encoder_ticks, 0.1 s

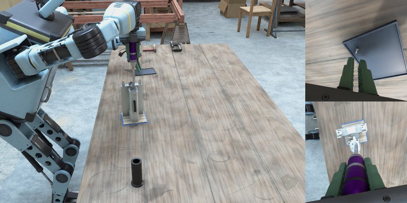R joints 137 25 -91 92 -70 97 -32, 490 -89 348, -1 2 -100, 98 18 -1, 31. L joints 39 57 -10 93 -114 75 159, 509 472 41, 34 -18 -92, 48 88 0, 10. Torso joints 416. Base. Camera 533 -1383 831, 3 87 -49, 100 -4 -1
3609,2328,1018,3093,1256,3152,1686,31,2490,2699,1930,3110,752,2907,3857,10,416,0,0,2048

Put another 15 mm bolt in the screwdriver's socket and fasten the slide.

3610,2328,1018,3094,1256,3153,1687,0,2490,2699,1930,3111,751,2907,3858,10,416,0,0,2048
